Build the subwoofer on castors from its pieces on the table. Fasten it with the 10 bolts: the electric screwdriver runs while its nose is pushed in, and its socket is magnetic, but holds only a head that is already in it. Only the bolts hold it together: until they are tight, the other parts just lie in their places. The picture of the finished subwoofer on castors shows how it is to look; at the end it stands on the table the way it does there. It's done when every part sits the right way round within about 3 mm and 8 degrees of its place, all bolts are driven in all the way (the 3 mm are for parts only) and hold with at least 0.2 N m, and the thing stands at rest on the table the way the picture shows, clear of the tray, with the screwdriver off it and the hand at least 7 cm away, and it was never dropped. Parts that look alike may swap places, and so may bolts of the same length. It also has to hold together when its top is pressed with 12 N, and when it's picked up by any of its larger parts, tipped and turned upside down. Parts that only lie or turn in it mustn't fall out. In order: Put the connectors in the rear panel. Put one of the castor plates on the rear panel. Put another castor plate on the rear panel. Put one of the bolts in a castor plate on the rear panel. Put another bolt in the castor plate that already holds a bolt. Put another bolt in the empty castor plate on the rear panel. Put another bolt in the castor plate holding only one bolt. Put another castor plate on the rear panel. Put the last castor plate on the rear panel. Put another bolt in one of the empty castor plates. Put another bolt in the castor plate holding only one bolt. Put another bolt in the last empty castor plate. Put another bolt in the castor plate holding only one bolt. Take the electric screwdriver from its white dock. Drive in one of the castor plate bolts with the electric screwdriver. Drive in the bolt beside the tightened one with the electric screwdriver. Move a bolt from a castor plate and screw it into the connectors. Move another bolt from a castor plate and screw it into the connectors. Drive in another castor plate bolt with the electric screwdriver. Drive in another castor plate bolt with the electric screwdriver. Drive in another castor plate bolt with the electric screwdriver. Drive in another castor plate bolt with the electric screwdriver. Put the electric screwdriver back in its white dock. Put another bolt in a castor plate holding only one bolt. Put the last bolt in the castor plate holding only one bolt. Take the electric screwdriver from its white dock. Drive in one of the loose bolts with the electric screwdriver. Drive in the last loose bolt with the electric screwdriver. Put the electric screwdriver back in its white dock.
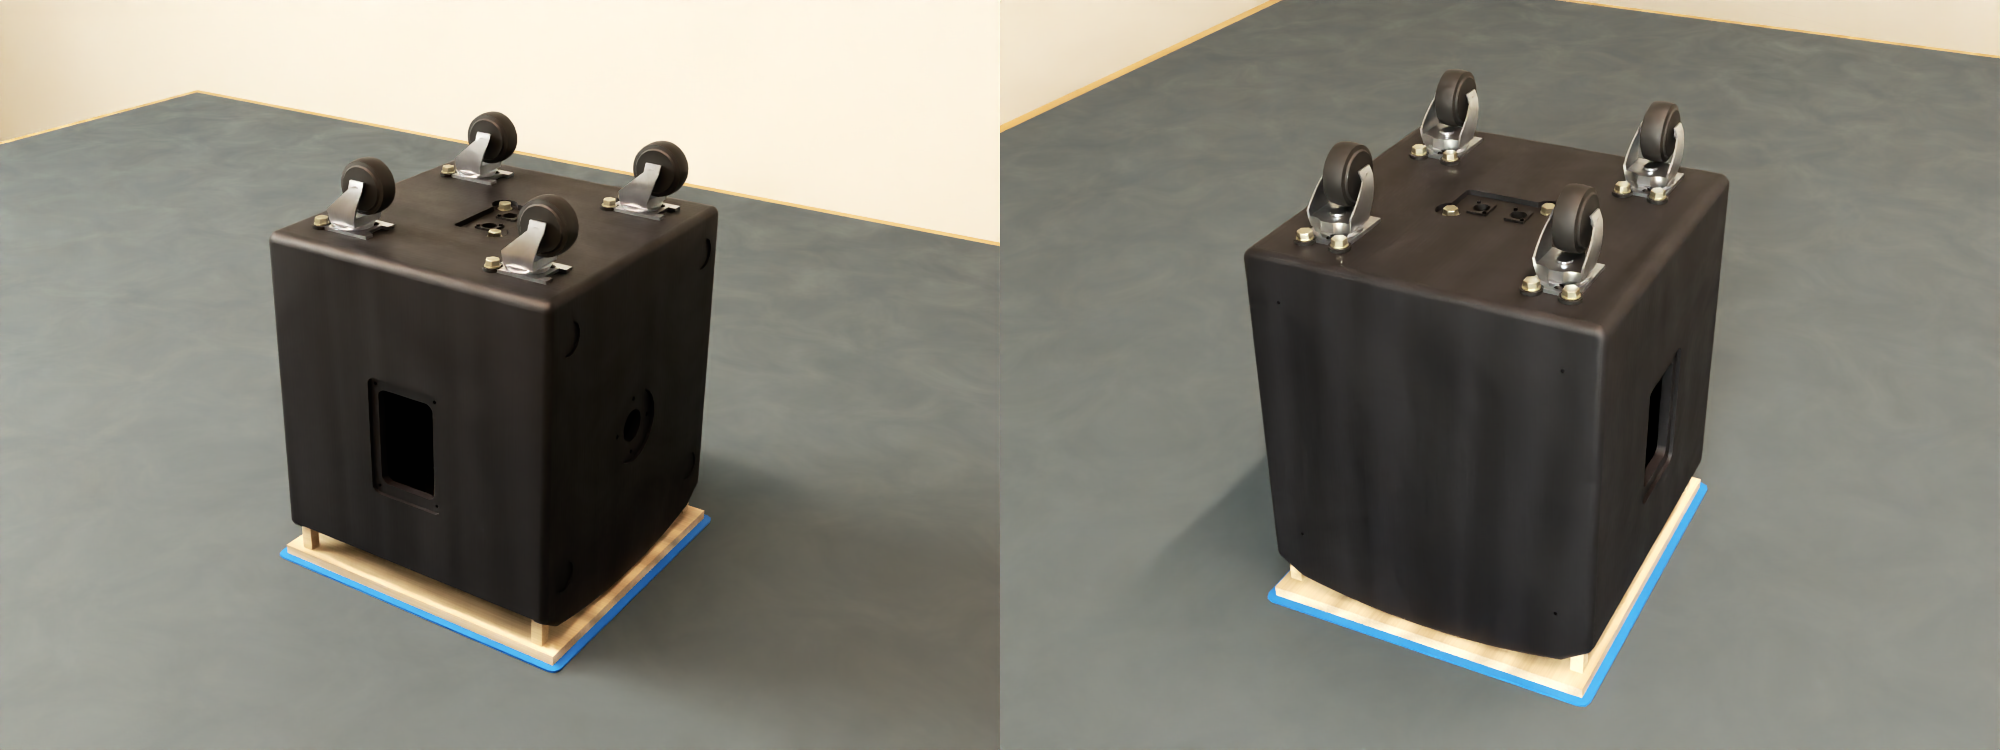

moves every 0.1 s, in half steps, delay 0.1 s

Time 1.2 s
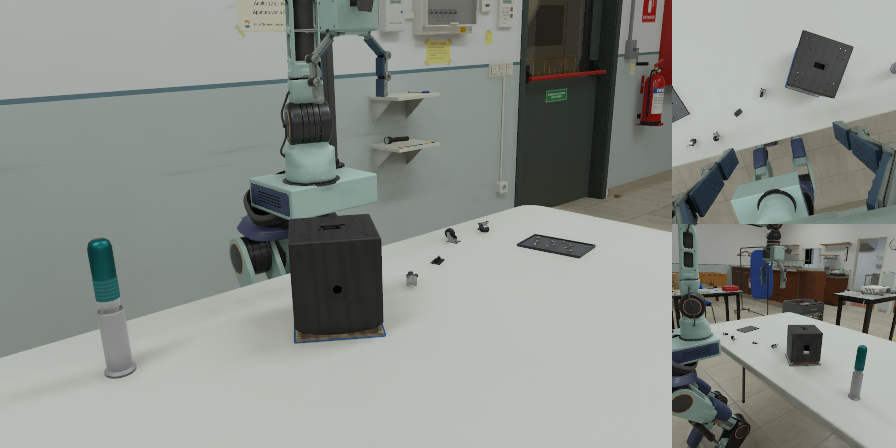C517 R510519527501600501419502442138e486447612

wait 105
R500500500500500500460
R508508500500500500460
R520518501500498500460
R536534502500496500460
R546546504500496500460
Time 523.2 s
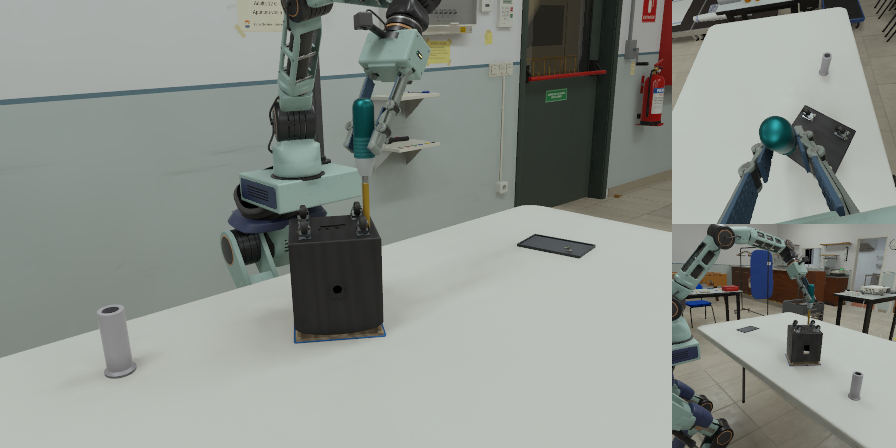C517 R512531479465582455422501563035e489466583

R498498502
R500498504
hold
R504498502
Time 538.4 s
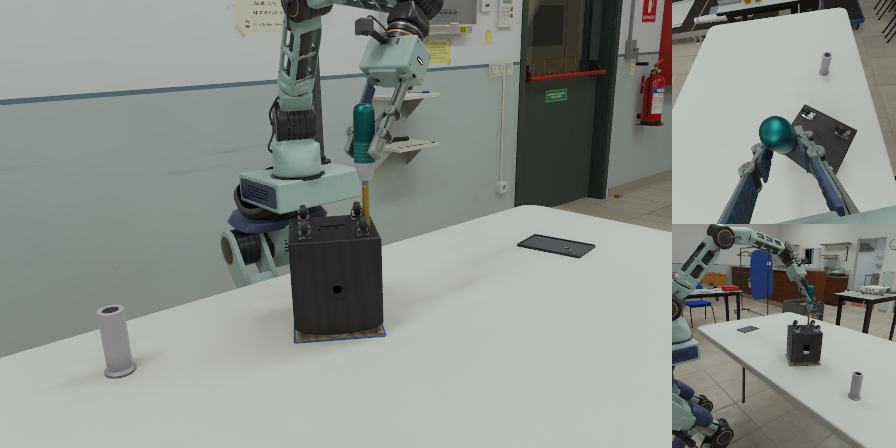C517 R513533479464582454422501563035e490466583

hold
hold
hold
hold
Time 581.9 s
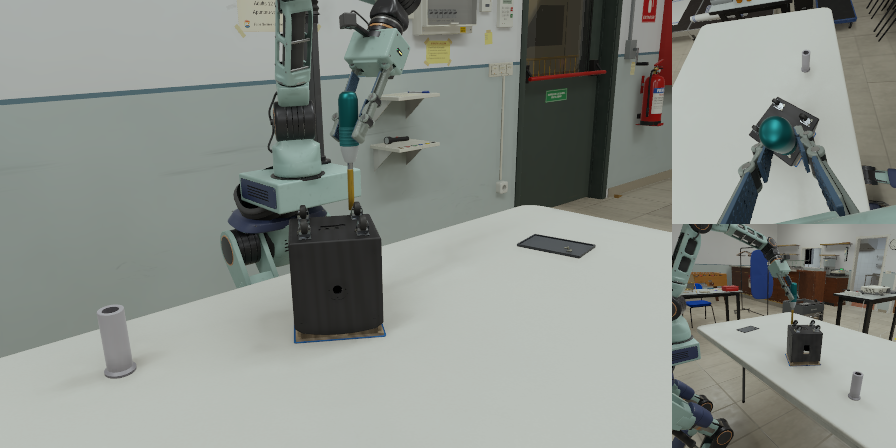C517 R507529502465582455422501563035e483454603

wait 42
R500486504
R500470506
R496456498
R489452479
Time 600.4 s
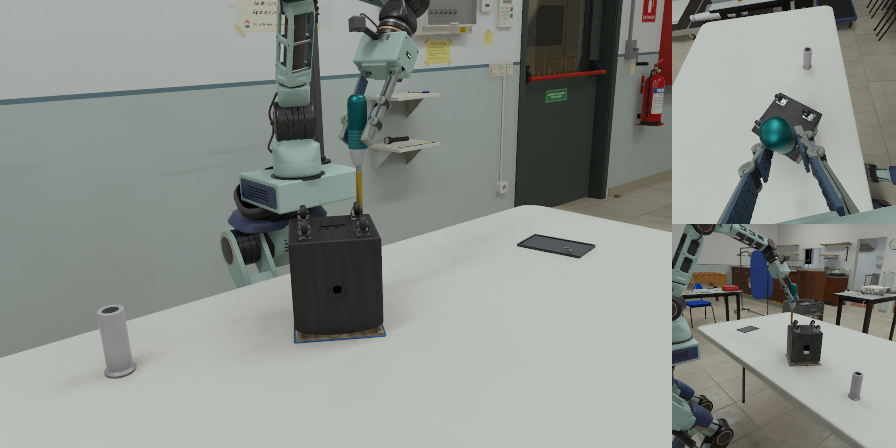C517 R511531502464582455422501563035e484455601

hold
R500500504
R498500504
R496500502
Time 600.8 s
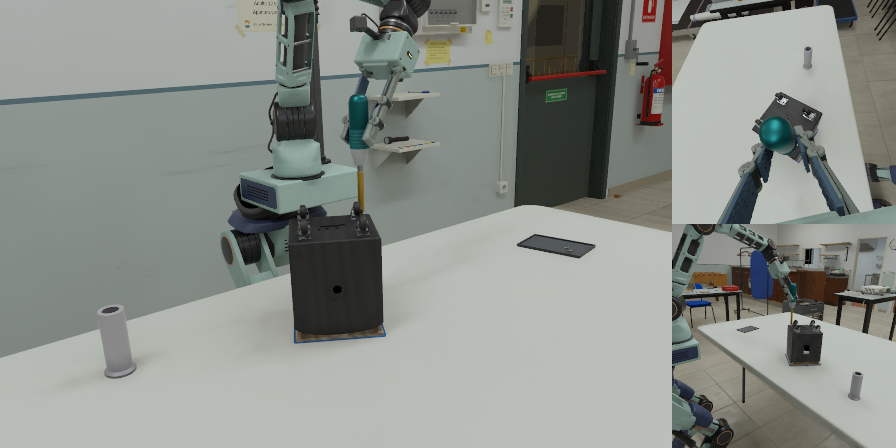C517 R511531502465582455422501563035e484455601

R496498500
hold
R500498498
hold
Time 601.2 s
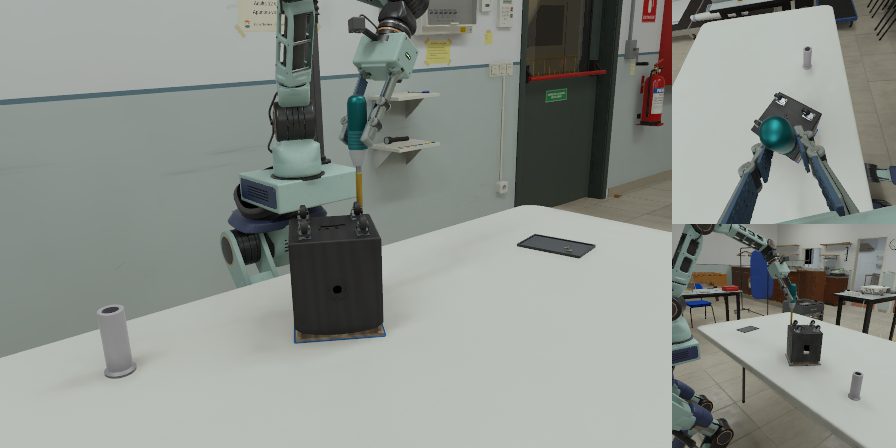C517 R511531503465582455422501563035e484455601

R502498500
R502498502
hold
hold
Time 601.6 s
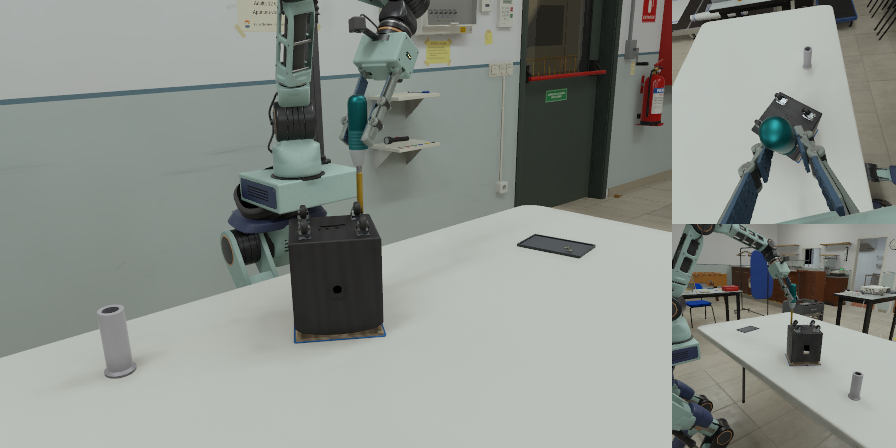C517 R511531502465582455422501563035e484455601

R500500500
hold
hold
hold
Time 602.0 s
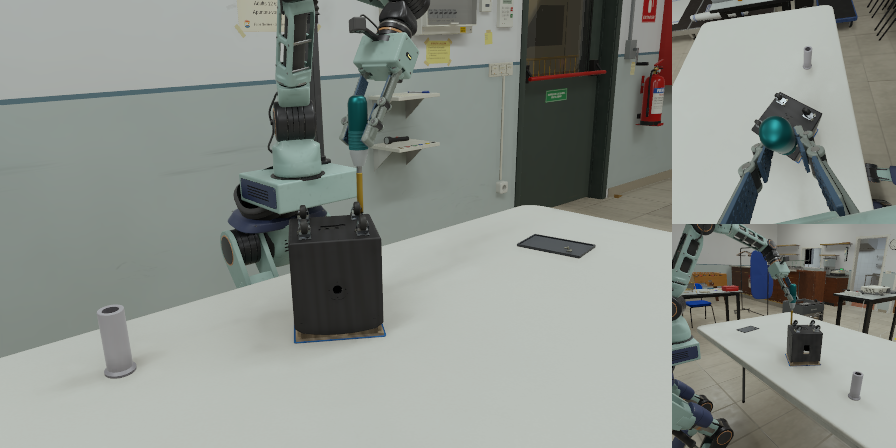C517 R511531502465582455422501563035e484455601

hold
hold
hold
hold
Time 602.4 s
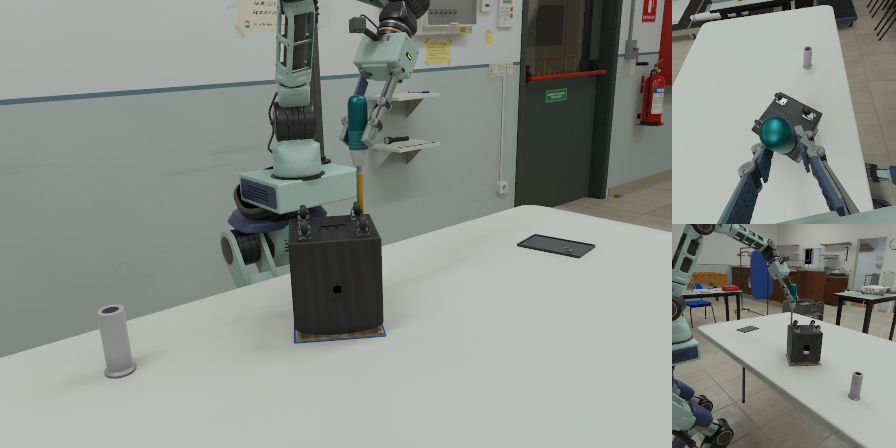C517 R511531502465582455422501563035e484455601

hold
hold
hold
R500498500
R500496502
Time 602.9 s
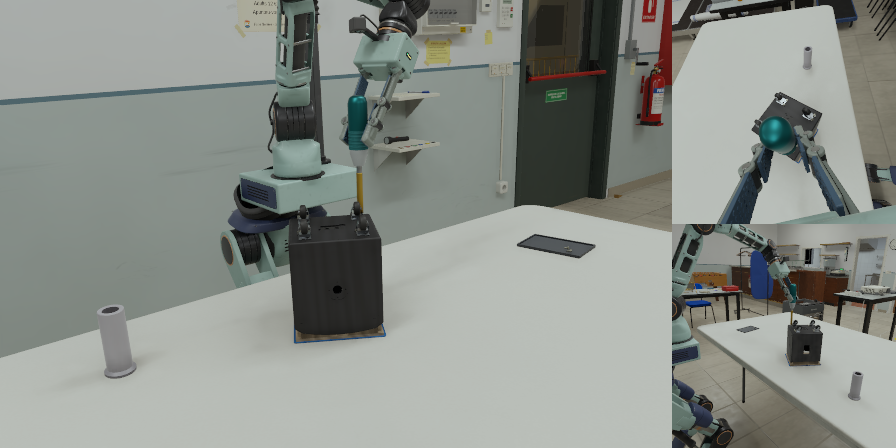C517 R511531502465582455422501563035e484455601

hold
R500494500
hold
R500494500
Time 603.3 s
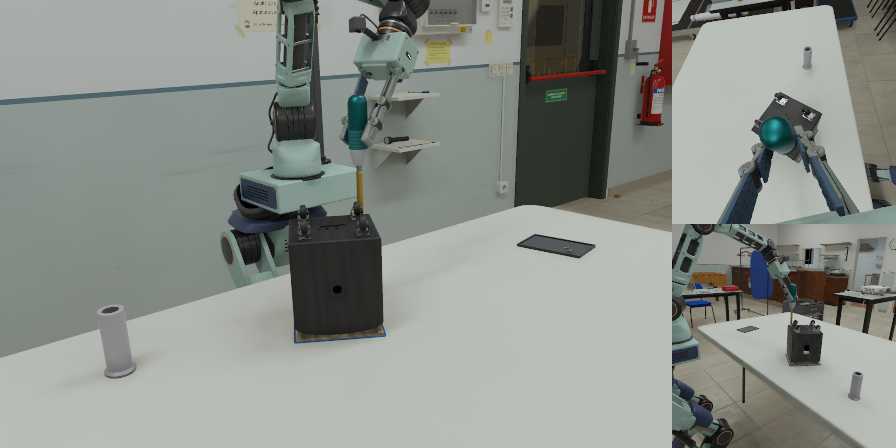C517 R511531502465582455422501563035e484455601

hold
R500494500
hold
R500496500
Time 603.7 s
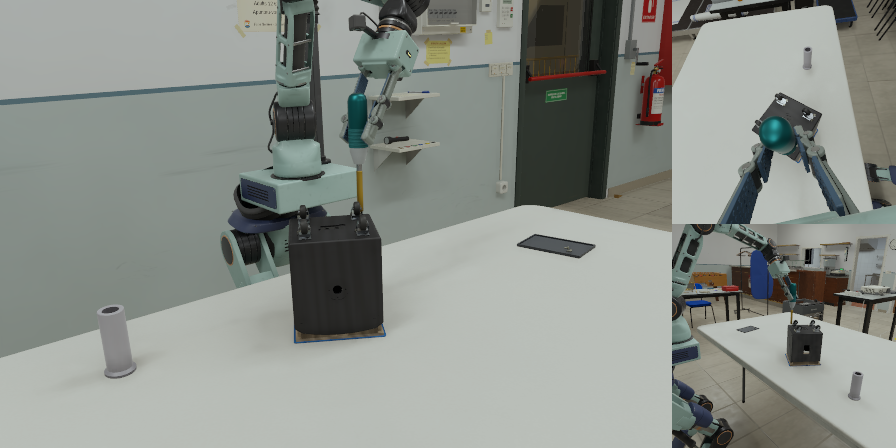C517 R511530502465582455422501563035e484455601

R500496502
R500494502
hold
hold
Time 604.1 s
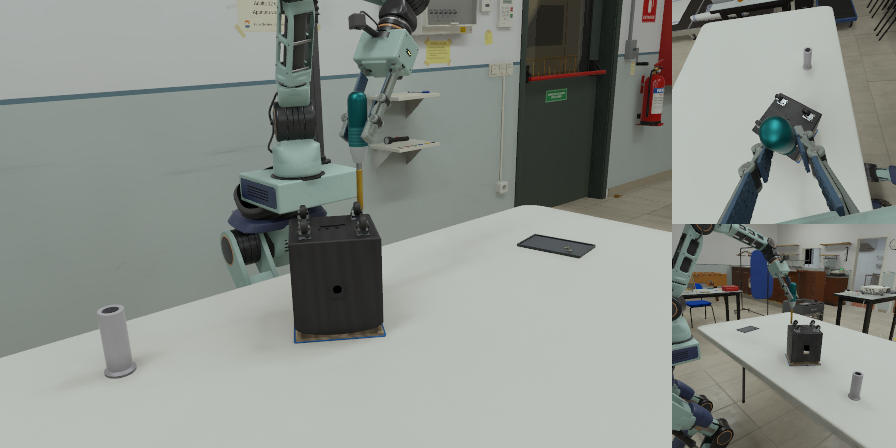C517 R511529502465582455422501563035e484455602

hold
R500498500
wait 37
R500490502
R498474504
R494458500
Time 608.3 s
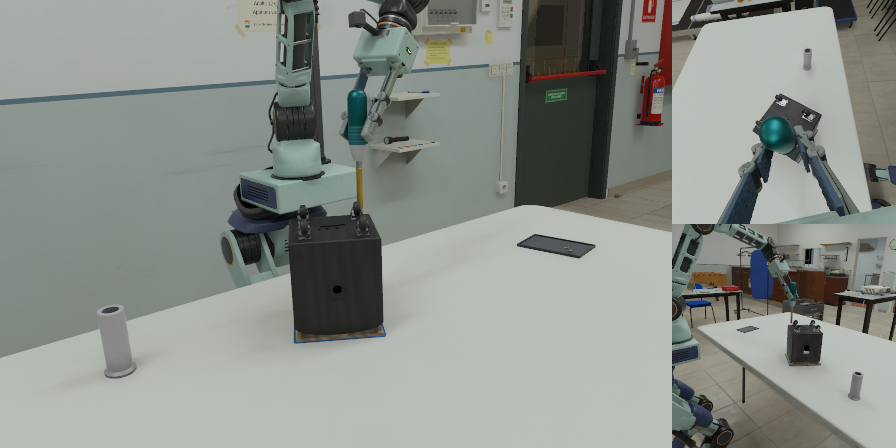C517 R511527503465582455422501563035e484454602

R485454485
R474464465
R461486446
R461508446
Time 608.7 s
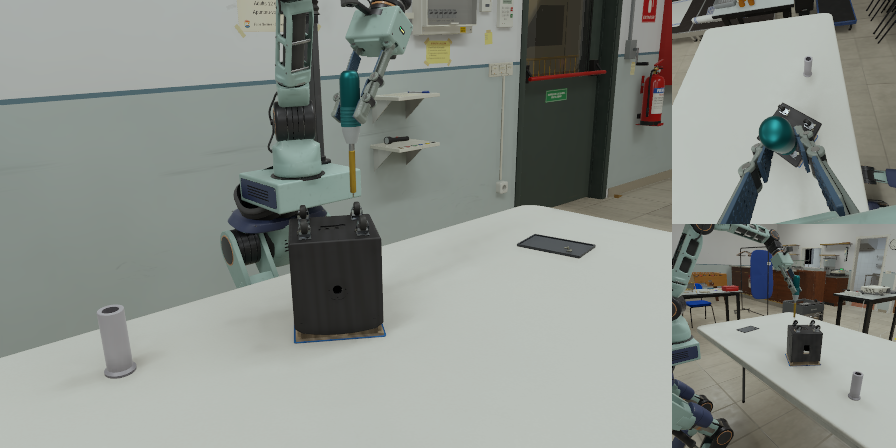C517 R507520498465582455422501563035e483455601

R474528461
R489536483
R498536492
R500526496
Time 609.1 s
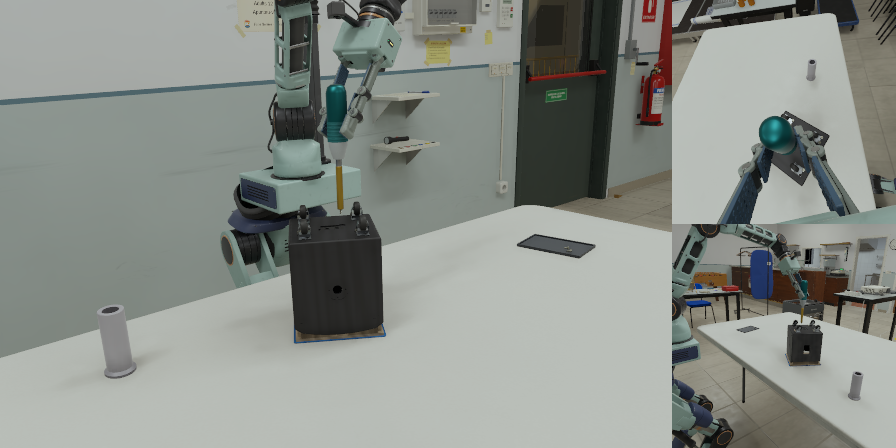C517 R502527490465582455422501563035e482457596

R502512498
hold
hold
hold
hold
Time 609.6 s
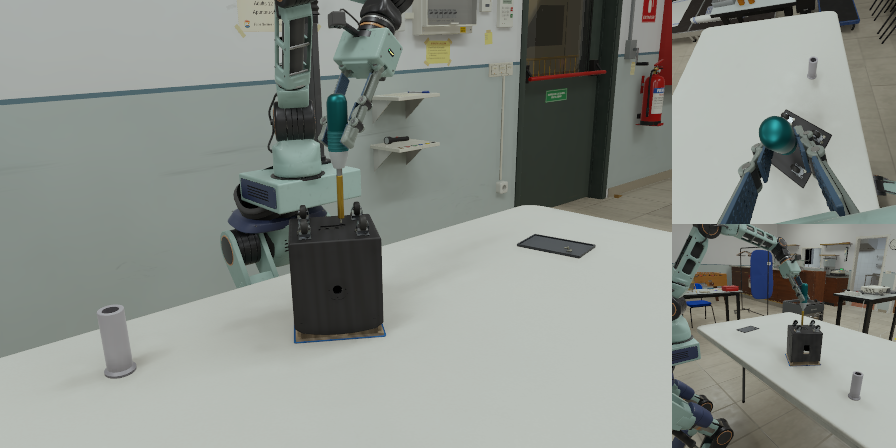C517 R502529490465582455422501563035e483458594

hold
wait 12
R500502502
R500504502
R500504500
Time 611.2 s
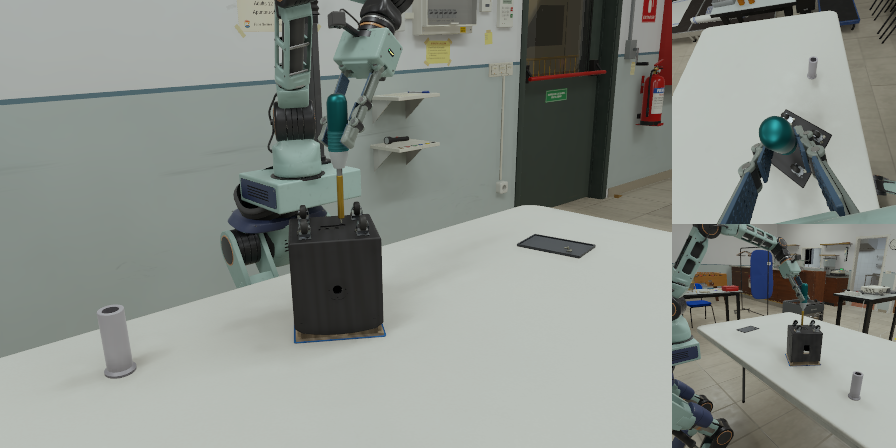C517 R502529490465582455422501563035e482458595

R500502500
R500502500
hold
R500500500
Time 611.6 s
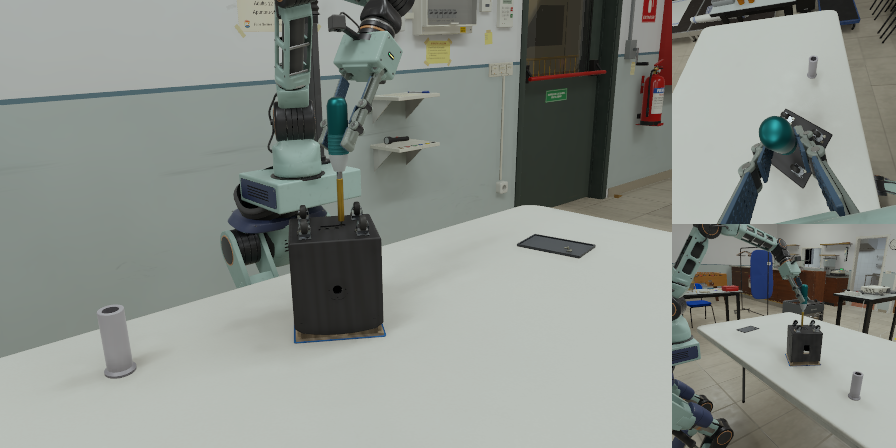C517 R502531489465582455422501563035e483458594

R500502500
hold
R500500500
R502500502
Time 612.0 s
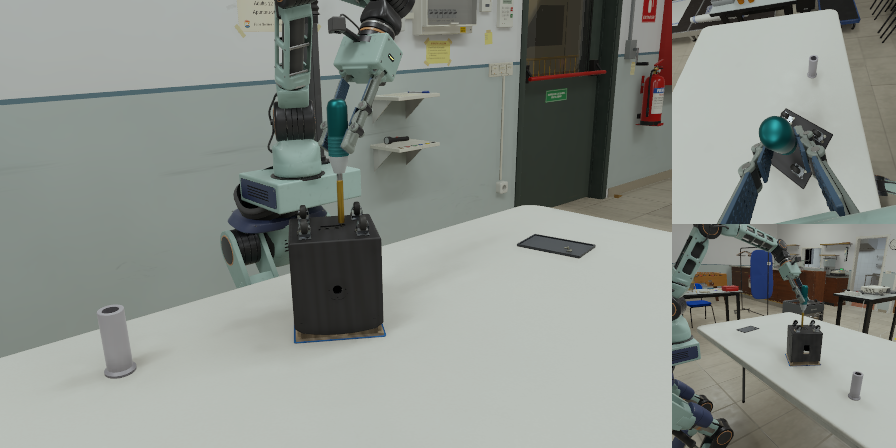C517 R502531489465582455422501563035e483458594

R502502502
hold
R500500500
R500500500
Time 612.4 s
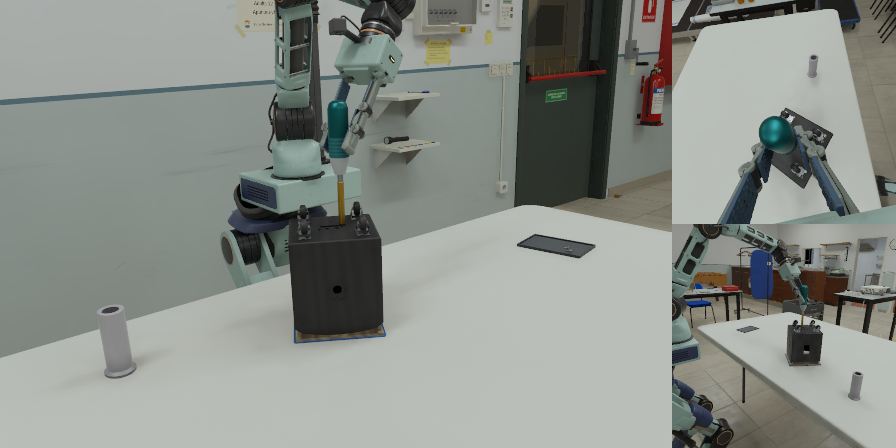C517 R502532489465582455422501563035e483458594

R500502500
hold
R500498500
hold
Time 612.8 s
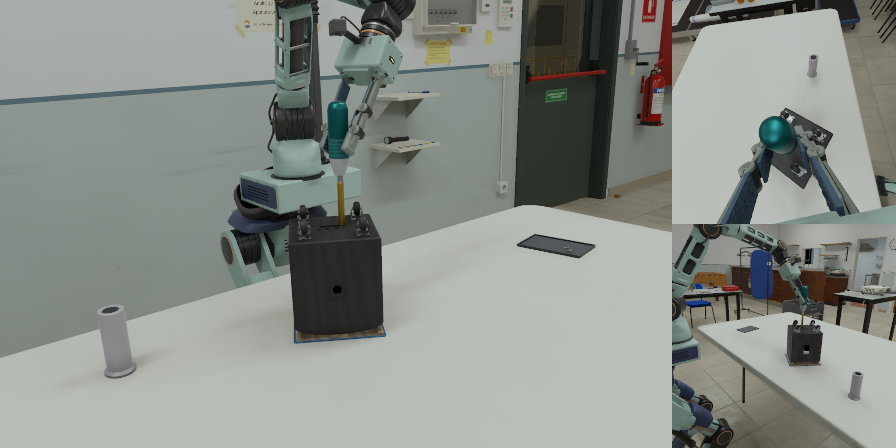C517 R502532489465582455422501563035e483458594

hold
hold
hold
hold
hold
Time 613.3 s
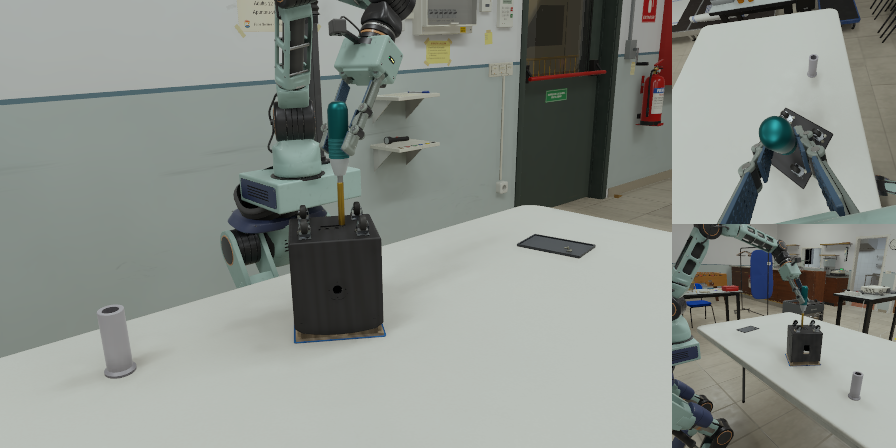C517 R502532489465582455422501563035e483458594

hold
hold
hold
hold
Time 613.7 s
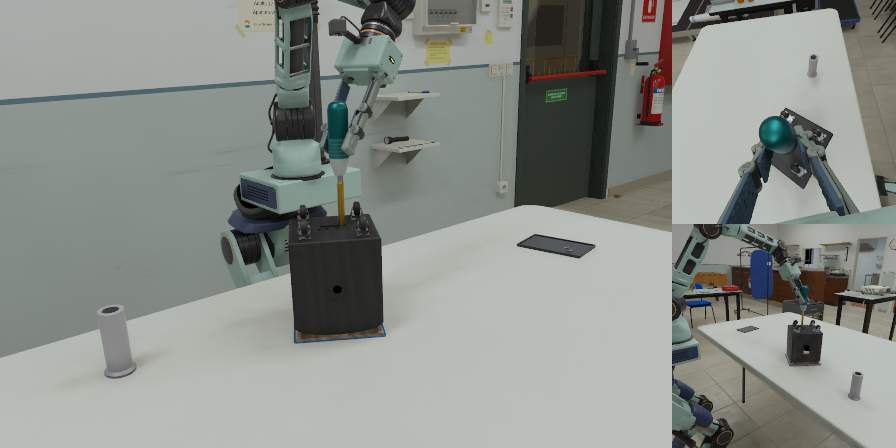C517 R502532489465582455422501563035e483458594

R500500500
R500502500
R500504500
R500508500
R500510500
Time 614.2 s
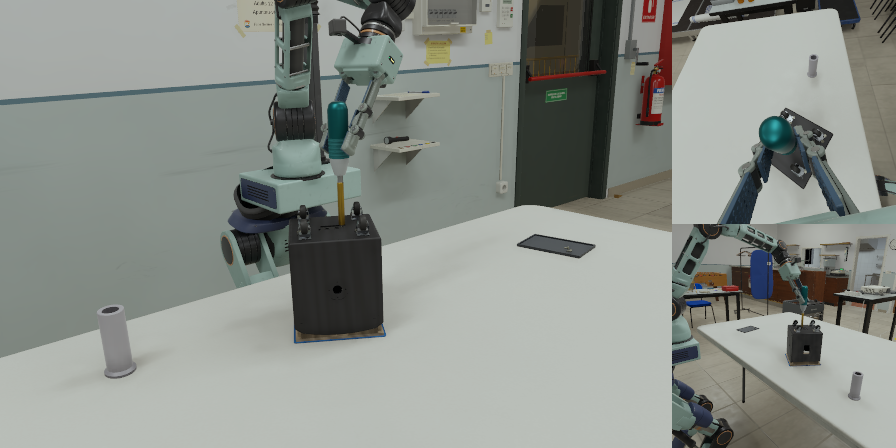C517 R502532489465582455422501563035e483458594

R498510500
R500510500
hold
hold
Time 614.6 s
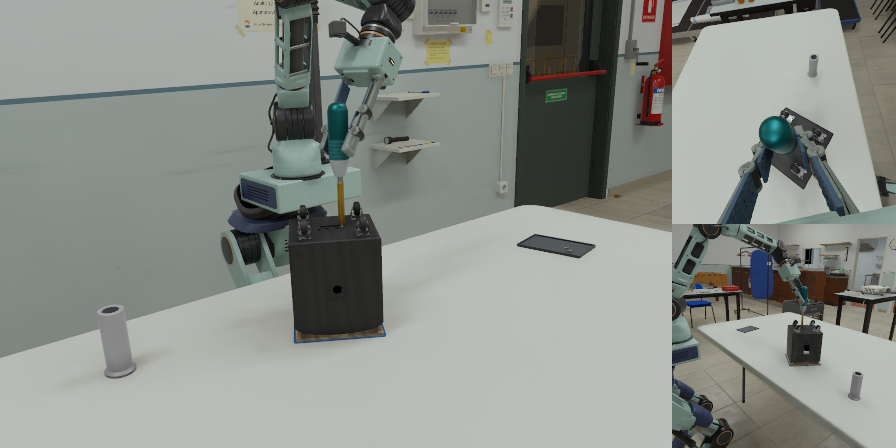C517 R502533490465582455422501563035e483458594

hold
R500510500
hold
hold
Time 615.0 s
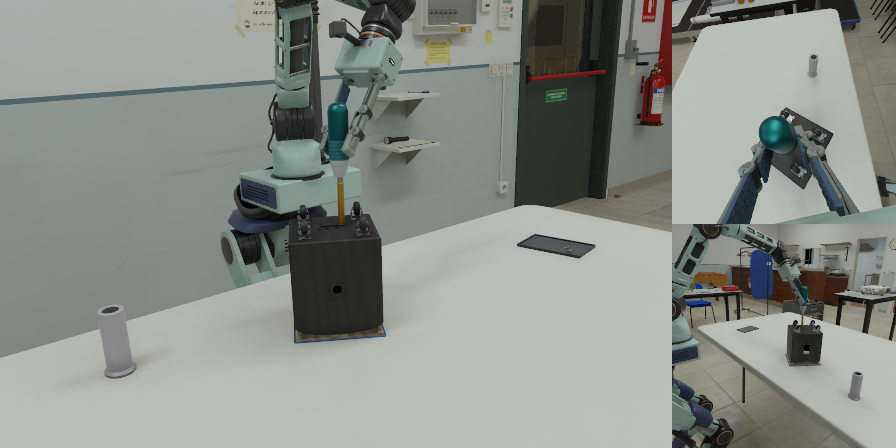C517 R502533490465582454422501563035e483458594

hold
R500510500
hold
hold
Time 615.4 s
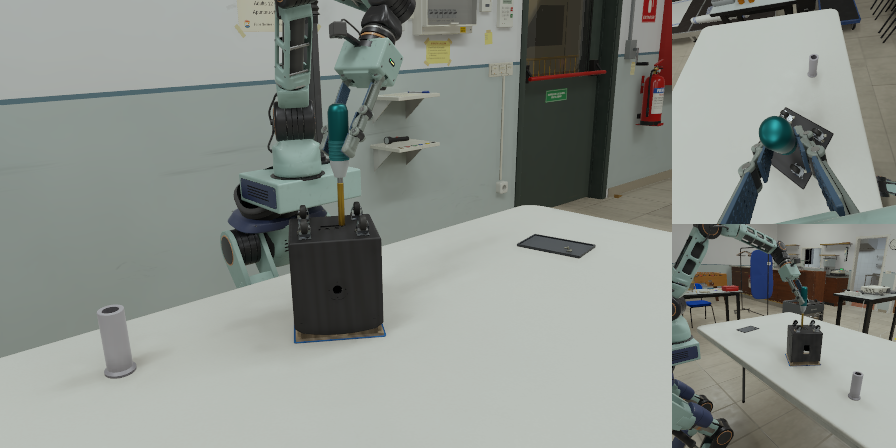C517 R502533490465582454422501563035e483458594

hold
hold
R500510498
hold
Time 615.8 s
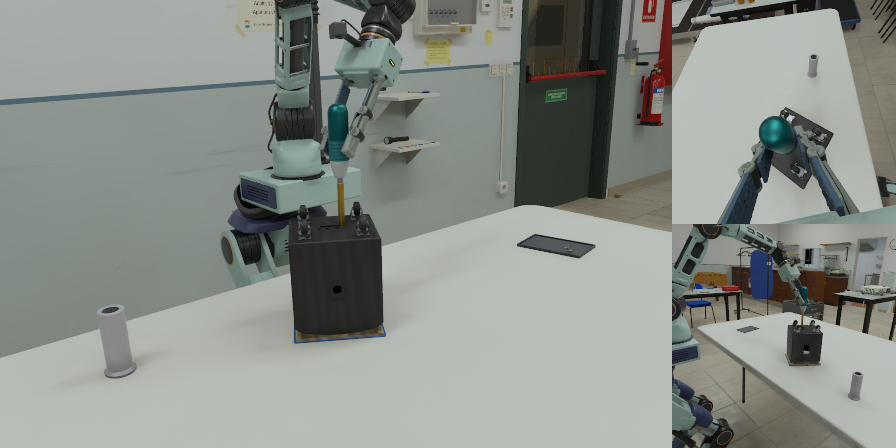C517 R502533490465582454422501563035e483458594

hold
hold
hold
R500510500
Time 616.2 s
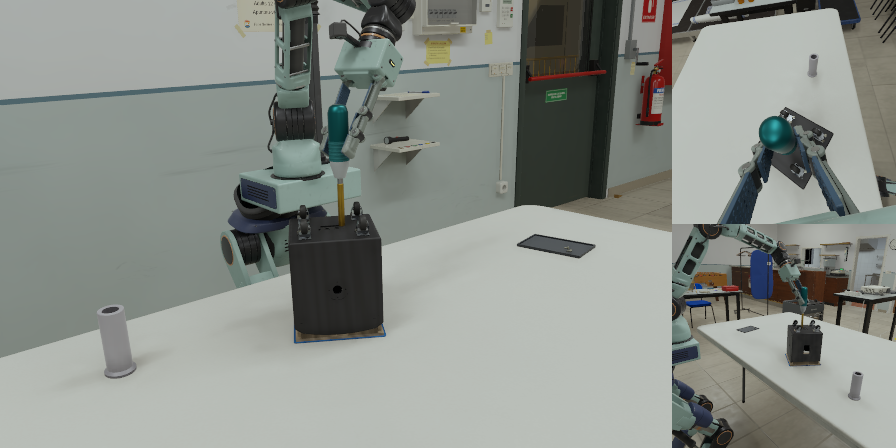C517 R502533490465582455422501563035e483458594

hold
R500510498
R500510498
hold
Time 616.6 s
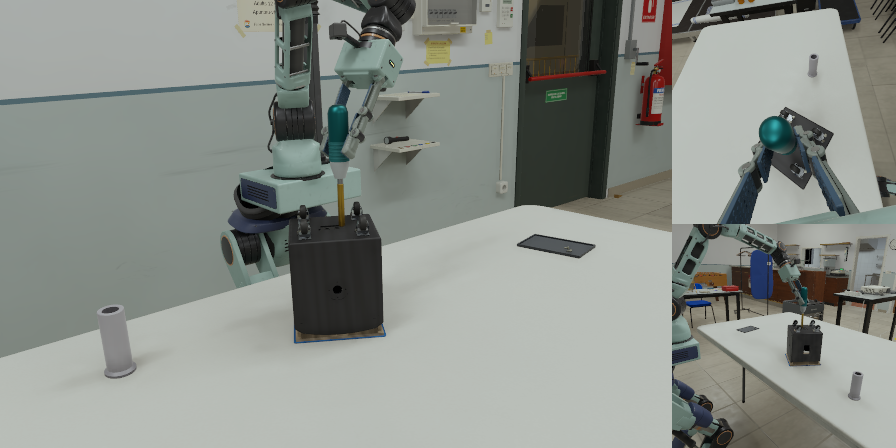C517 R502534490465582455422501563035e483458594

R500510500
hold
hold
hold
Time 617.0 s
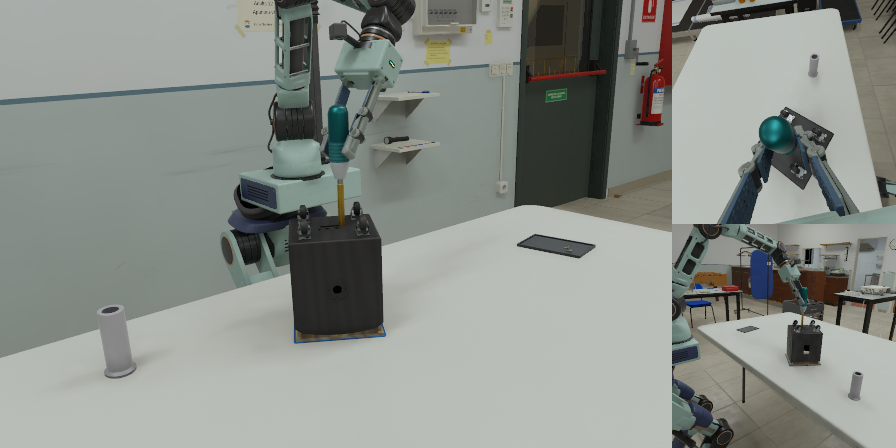C517 R502534490465582454422501562035e483458594

hold
hold
hold
hold
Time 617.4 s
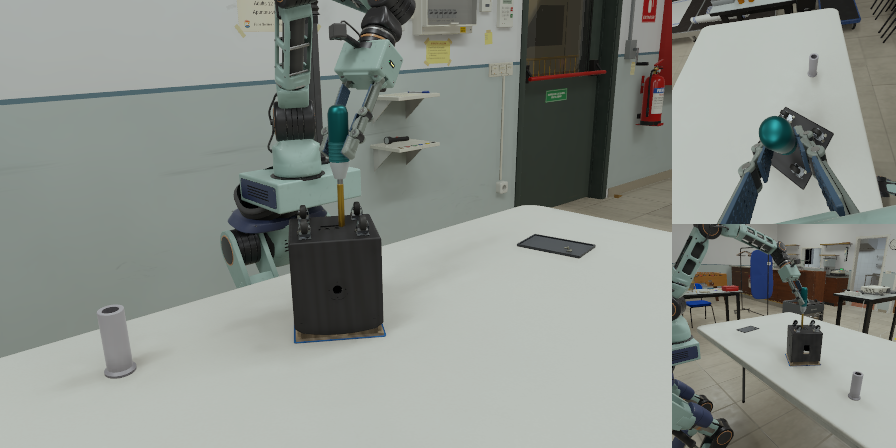C517 R502534490465582454422501563035e483458594

hold
hold
hold
hold
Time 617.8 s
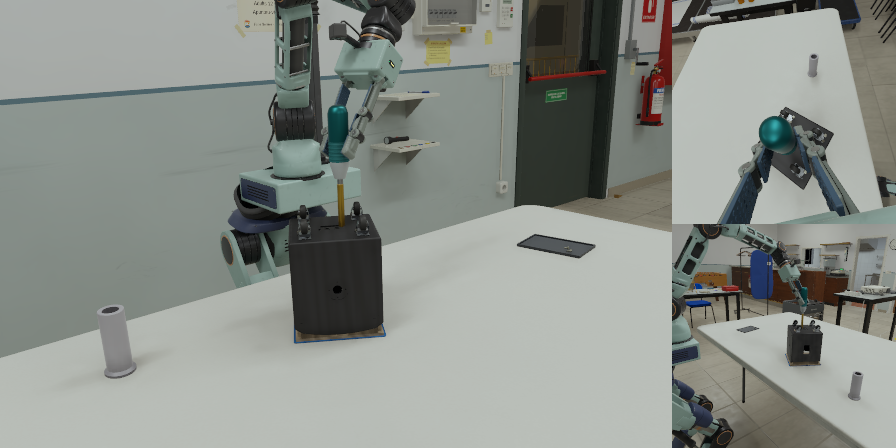C517 R502534490465582455422501563035e483458594

hold
hold
hold
hold
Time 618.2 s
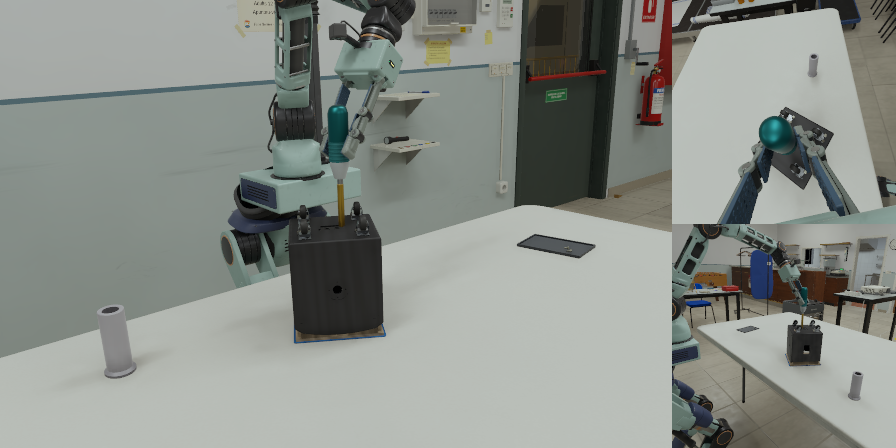C517 R502534490465582455422501563035e483458594

hold
hold
hold
hold
